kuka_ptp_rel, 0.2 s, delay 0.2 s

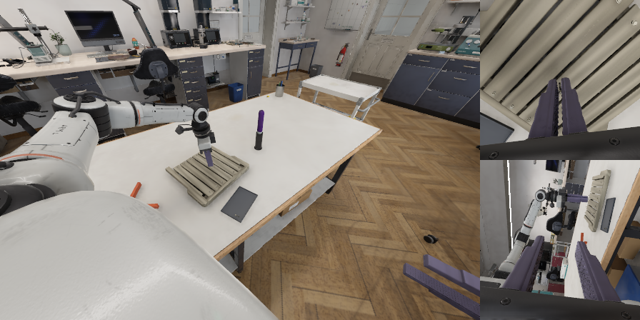R joints 53 64 -80 83 -5 72 -27, 433 -177 979, 0 100 0, 0 0 -100, 46. L joints 84 69 -102 76 92 -68 -31, 481 505 836, 7 -1 -100, 62 79 4, 6. Torso joints 379. Base. Head 38 42. Camera 135 52 1355, 58 46 -67, 62 -78 0

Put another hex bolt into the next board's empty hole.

L: PTP_REL {A1 -4.73, A2 1.14, A3 3.75, A4 -8.90, A5 10.86, A6 5.68, A7 -8.74}
L: GRIP(3.1)
